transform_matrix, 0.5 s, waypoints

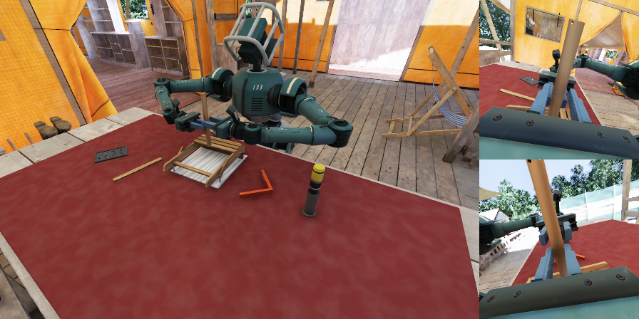R 421 -10 207, 0 100 0, 100 0 0, 21. L 420 10 234, 0 -100 0, -100 0 -1, 36. Base. Camera 996 571 598, -67 -48 -57, -57 82 -2
right matrix: -0.004 1.000 -0.005 0.421 -0.003 0.005 1.000 -0.010 1.000 0.004 0.003 0.207; gripper: 0.021
left matrix: -0.011 -1.000 -0.005 0.420 -0.001 0.005 -1.000 0.010 1.000 -0.011 -0.001 0.234; gripper: 0.036
base: 0.000 0.000 0.000

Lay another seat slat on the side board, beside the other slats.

right matrix: -0.003 1.000 -0.005 0.421 -0.003 0.005 1.000 -0.011 1.000 0.003 0.003 0.207; gripper: 0.014
left matrix: -0.010 -1.000 -0.004 0.420 -0.001 0.004 -1.000 0.011 1.000 -0.010 -0.001 0.234; gripper: 0.022
